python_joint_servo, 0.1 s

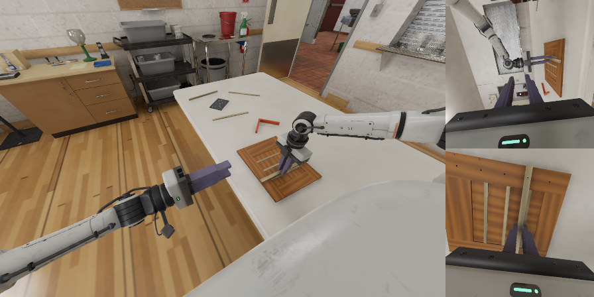R joints 68 83 -93 103 -99 67 -67, 365 -462 28, 0 0 -100, -100 2 0, 13. L joints 62 28 -97 102 20 17 -50, 369 -169 216, 0 -100 -1, -1 1 -100, 30. Torso joints 368. Base. Head -28 46. Camera 141 -38 578, 61 -33 -72, -47 -88 0
right.servo_j([1.187, 1.442, -1.622, 1.794, -1.725, 1.168, -1.161])
right.gripper.move(0.013)
left.servo_j([1.082, 0.491, -1.693, 1.787, 0.351, 0.291, -0.871])
left.gripper.move(0.030)
torso.move(0.368)
base.move(0.000, 0.000, 0.000)
head.move(-0.489, 0.803)

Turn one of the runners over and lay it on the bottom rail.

right.servo_j([1.182, 1.437, -1.624, 1.787, -1.728, 1.159, -1.162])
right.gripper.move(0.000)
